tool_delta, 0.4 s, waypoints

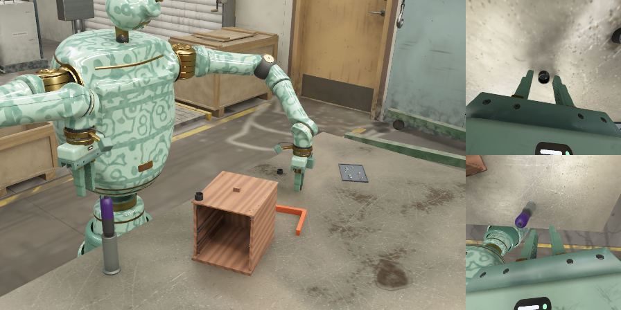R -331 541 1024, 0 100 0, -38 -1 -92, 24. L 258 790 1561, -1 100 0, 36 0 93, 40. Base. Camera 809, 1 40 92, 100 -3 0

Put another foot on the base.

R499500500501499500500 L500500500500500500460 B500500501
